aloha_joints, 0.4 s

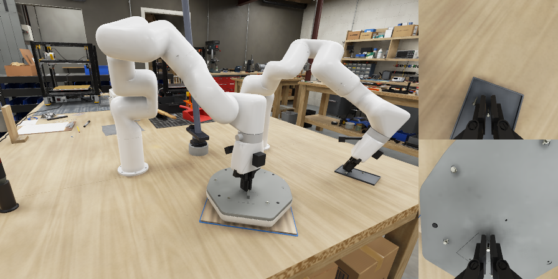R joints -6 25 45 120 -25 45 -133, 456 -27 77, 0 0 -100, -15 99 0, 6. L joints 26 49 -61 108 43 79 160, 462 504 34, -33 -24 -91, -58 81 0, 8. Camera 979 -419 456, -84 41 -34, 43 90 2
[0.451, 0.863, -1.061, 1.885, 0.754, 1.374, 2.791, 0.09, -0.104, 0.437, 0.794, 2.093, -0.439, 0.785, -2.328, 0.07]

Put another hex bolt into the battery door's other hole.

[0.447, 0.869, -1.055, 1.886, 0.760, 1.366, 2.788, 0.10, -0.102, 0.439, 0.793, 2.088, -0.440, 0.786, -2.328, 0.04]
